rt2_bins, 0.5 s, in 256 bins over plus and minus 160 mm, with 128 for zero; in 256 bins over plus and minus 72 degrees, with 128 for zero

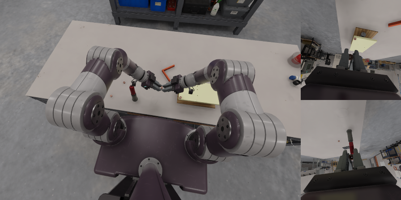R 384 -20 259, -1 72 -70, -100 -1 0, 19. L 383 17 259, 0 -71 -71, 100 0 0, 17. Base. Camera 0 9 938, 39 6 -92, 16 -99 0

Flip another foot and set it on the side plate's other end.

0 128 128 128 128 128 128 254 127 128 128 128 128 128 173 128 128 128
